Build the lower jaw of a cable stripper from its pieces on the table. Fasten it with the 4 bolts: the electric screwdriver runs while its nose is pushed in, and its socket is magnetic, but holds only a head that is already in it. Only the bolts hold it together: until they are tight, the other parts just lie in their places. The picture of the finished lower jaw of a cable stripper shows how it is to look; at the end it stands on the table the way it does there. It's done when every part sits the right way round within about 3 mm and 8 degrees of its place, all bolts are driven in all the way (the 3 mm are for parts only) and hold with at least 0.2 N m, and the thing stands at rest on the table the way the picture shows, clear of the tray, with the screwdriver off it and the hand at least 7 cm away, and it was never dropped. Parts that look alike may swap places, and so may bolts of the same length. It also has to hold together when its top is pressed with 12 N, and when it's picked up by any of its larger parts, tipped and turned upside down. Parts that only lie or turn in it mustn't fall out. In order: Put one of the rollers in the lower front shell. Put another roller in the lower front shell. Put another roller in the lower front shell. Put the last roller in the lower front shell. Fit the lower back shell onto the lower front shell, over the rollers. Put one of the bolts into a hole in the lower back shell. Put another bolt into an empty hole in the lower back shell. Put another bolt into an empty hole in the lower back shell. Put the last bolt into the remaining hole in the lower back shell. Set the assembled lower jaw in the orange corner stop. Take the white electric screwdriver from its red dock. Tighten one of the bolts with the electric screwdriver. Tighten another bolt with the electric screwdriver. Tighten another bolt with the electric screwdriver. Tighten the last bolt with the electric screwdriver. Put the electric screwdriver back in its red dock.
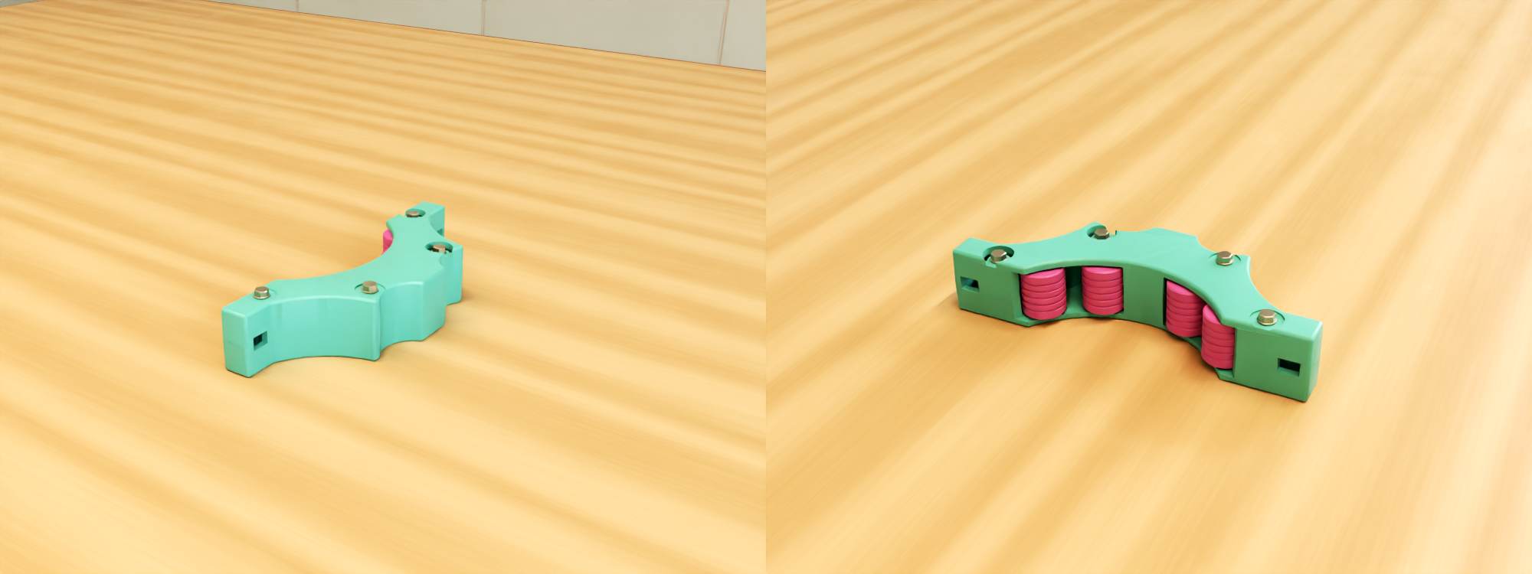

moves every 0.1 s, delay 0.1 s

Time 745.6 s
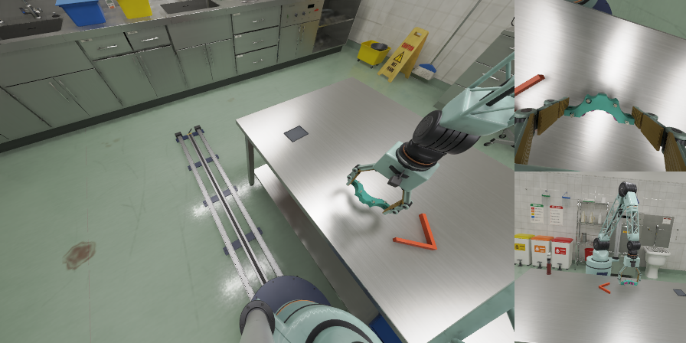C555 R609654328501600500439501579149e588460290 E538556

R514499488499518500500
R514499488499518499500
R515499488499518499500
R514499487500518499500
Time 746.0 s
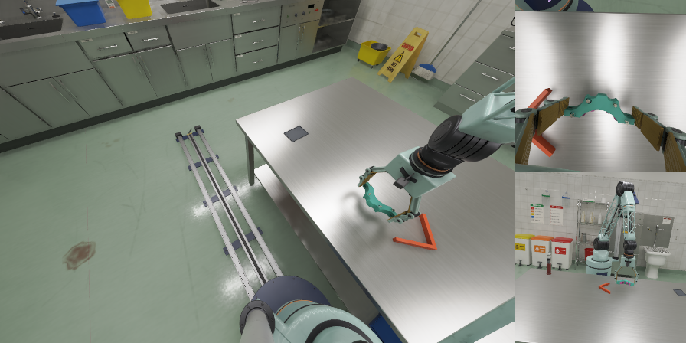C555 R616654322501600500464501593149e593459286 E538556

R514499488499519499500
R513499488499519499500
R514500488499518500500
R514500487500518500500
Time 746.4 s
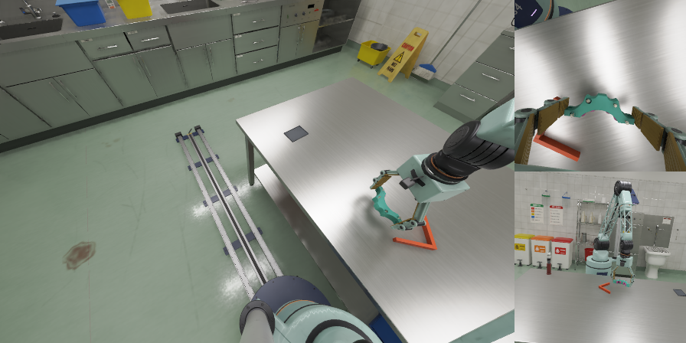C555 R622653317501600499492501600149e597458282 E538556

R514500487500518499500
R513499488499518499500
R514499488499518499500
R514500487499518499500
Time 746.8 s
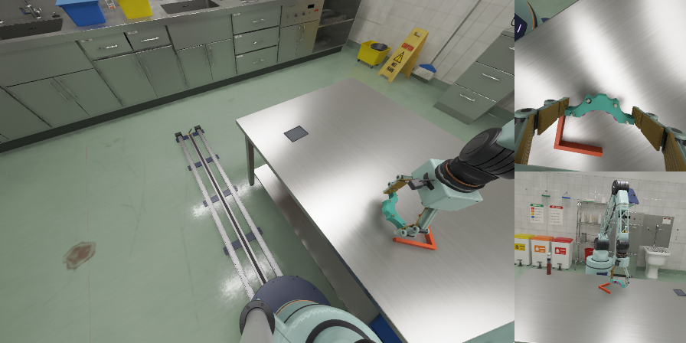C555 R627653312500600500516500599149e601458279 E538556

R514500487499518499500
R514500487499519500500
R514500487499519500500
R514500488500518499500
